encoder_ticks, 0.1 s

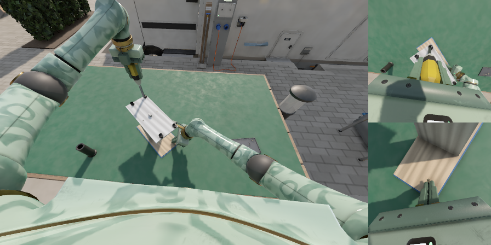R joints 36 3 -62 63 73 -62 -34, 407 95 21, 0 57 -82, 100 1 1, 2. L joints 75 32 -54 72 119 -139 84, 566 266 334, 1 0 -100, 1 -100 0, 33. Torso joints 413. Base. Head 5 57. Camera 112 7 677, 54 5 -84, 9 -100 0
2454,2078,1344,2761,2882,1341,1658,2,2907,2407,1436,2862,3399,467,3008,33,413,0,0,2048,2109,2694

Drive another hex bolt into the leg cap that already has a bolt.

2454,2077,1344,2756,2880,1342,1657,0,2908,2405,1437,2855,3398,467,3003,0,413,0,0,2048,2110,2694
